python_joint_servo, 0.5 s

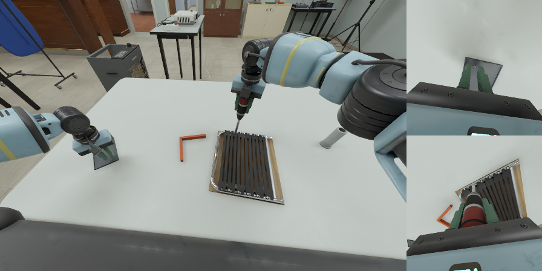R joints 126 8 -109 44 -70 86 53, 661 -117 174, -3 1 -100, -33 -94 0, 37. L joints 111 71 -102 100 84 -72 66, 468 436 36, 0 0 -100, -58 81 0, 16. Torso joints 393. Base. Head 5 50. Camera 196 7 532, 64 5 -76, 8 -100 0
right.servo_j([2.206, 0.134, -1.898, 0.770, -1.216, 1.493, 0.933])
right.gripper.move(0.037)
left.servo_j([1.931, 1.237, -1.774, 1.745, 1.467, -1.259, 1.147])
left.gripper.move(0.016)
torso.move(0.393)
base.move(0.000, 0.000, 0.000)
head.move(0.085, 0.867)

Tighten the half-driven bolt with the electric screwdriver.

right.servo_j([2.204, 0.134, -1.898, 0.768, -1.215, 1.493, 0.933])
right.gripper.move(0.025)
